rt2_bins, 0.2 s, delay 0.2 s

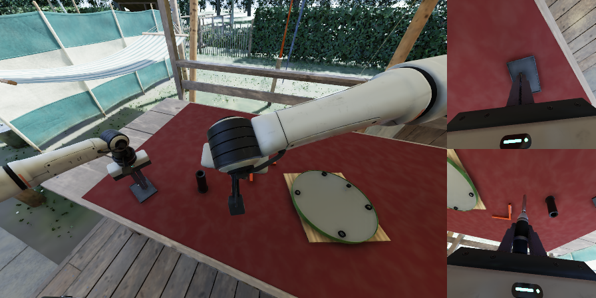R 444 0 247, 56 -3 -83, 5 100 0, 31. L 481 389 28, 1 2 -100, -72 70 1, 3. Base. Camera 153 8 593, 72 7 -69, 9 -100 0

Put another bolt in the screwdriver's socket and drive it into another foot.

0 128 128 128 128 128 128 255 118 93 134 88 137 155 254 128 128 128
